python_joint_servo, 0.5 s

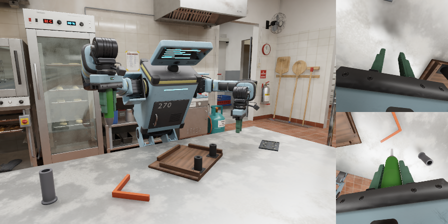R joints 139 55 -87 61 91 -111 -28, 566 -502 295, 0 0 -100, 57 -82 0, 34. L joints 119 47 -90 109 88 -88 -88, 495 218 97, 0 0 -100, 50 -87 0, 32. Torso joints 353. Base. Camera 1323 -657 421, -87 45 -19, 46 89 -1
right.servo_j([2.431, 0.960, -1.526, 1.071, 1.584, -1.931, -0.487])
right.gripper.move(0.034)
left.servo_j([2.070, 0.817, -1.576, 1.894, 1.531, -1.542, -1.539])
left.gripper.move(0.032)
torso.move(0.353)
base.move(0.000, 0.000, 0.000)

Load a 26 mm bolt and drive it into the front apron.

right.servo_j([2.433, 0.959, -1.525, 1.072, 1.584, -1.934, -0.485])
right.gripper.move(0.024)
left.servo_j([2.070, 0.818, -1.577, 1.895, 1.531, -1.541, -1.540])
base.move(0.000, 0.008, 0.000)
